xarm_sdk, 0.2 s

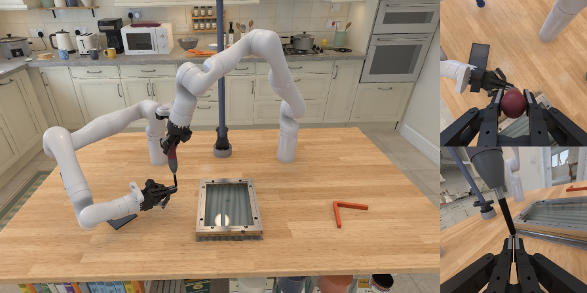R 391 -218 79, -60 79 -13, 79 56 -26, 2. L 379 -199 275, -24 -35 -90, -82 57 0, 34. Camera 1246 -21 798, -86 1 -52, 2 100 -2
right.set_servo_cartesian([391.3, -217.9, 79.2, -116.4, -73.3, 62.5])
right.set_gripper_position(17)
left.set_servo_cartesian([379.2, -198.8, 274.8, -179.9, -25.2, -124.9])
left.set_gripper_position(340)

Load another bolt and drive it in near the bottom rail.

right.set_servo_cartesian([388.7, -218.9, 79.3, -124.0, -76.4, 67.3])
right.set_gripper_position(0)
left.set_servo_cartesian([378.9, -198.7, 274.8, -179.9, -25.2, -121.4])
left.set_gripper_position(5)
